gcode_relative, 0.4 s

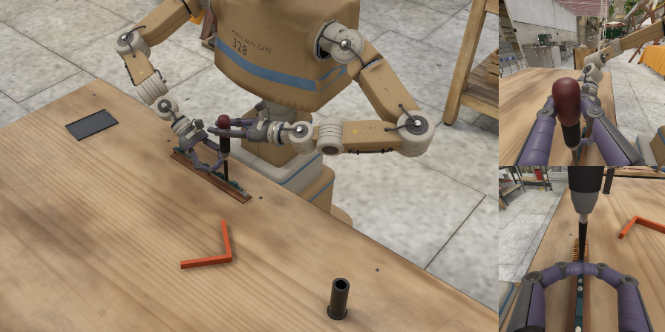R 373 92 56, 0 86 -50, 100 0 0, 0, tips 0 -6 130, 0 5 130. L 357 105 222, 26 -96 -13, -97 -26 2, 13, tips 0 -7 151, 0 -37 157. Base. Camera 1220 992 1178, -55 -50 -67, -67 74 -1

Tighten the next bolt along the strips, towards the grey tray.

T2 G91 G1 X0.0 Y0.0 Z0.0 A0.0 B0.0 C0.0 S0.1
T2 M100 (thumb) 0.0 1.3 1.2
